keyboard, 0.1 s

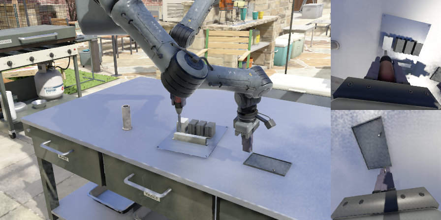R 279 534 993, 10 99 13, -61 16 -77, 2. L 44 444 1244, 3 100 7, 90 0 -43, 34. Base. Camera 601, -1 36 93, 100 3 0

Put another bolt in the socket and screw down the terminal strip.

R> a8 r2 i2 q5 l5 x2 L> x24
